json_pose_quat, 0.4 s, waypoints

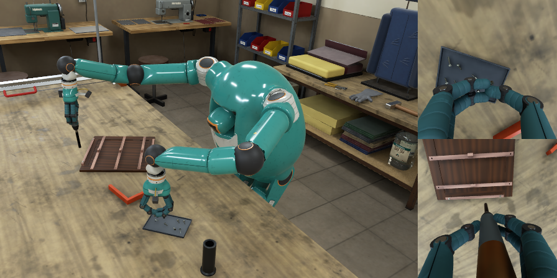R 622 -394 194, -1 0 -100, 48 88 0, 20, tips 0 -19 144, 12 18 145, -12 19 146. L 514 171 47, 0 0 -100, 85 -53 0, 0, tips 0 5 129, 12 -4 130, -12 -3 130. Base. Camera 950 1110 890, -49 -73 -47, -84 54 5
{"right": {"position": [0.622, -0.394, 0.194], "rotation": [0.003, -0.249, -0.969, -0.001], "gripper": 0.020, "thumb": [0.000, -0.019, 0.144], "index": [0.012, 0.018, 0.145], "middle": [-0.012, 0.019, 0.146]}, "left": {"position": [0.514, 0.171, 0.047], "rotation": [0.001, 0.874, 0.486, 0.001], "gripper": 0.000, "thumb": [0.000, 0.005, 0.129], "index": [0.012, -0.004, 0.130], "middle": [-0.012, -0.003, 0.130]}, "base": [0.000, 0.000, 0.000]}

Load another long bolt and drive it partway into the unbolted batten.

{"right": {"position": [0.622, -0.393, 0.202], "gripper": 0.005, "thumb": [0.000, 0.009, 0.129], "index": [0.012, -0.005, 0.136], "middle": [-0.012, -0.004, 0.136]}, "left": {"position": [0.514, 0.172, 0.090], "rotation": [0.000, 0.874, 0.486, 0.001], "thumb": [0.000, 0.001, 0.127], "index": [0.012, 0.000, 0.128], "middle": [-0.012, -0.001, 0.128]}}
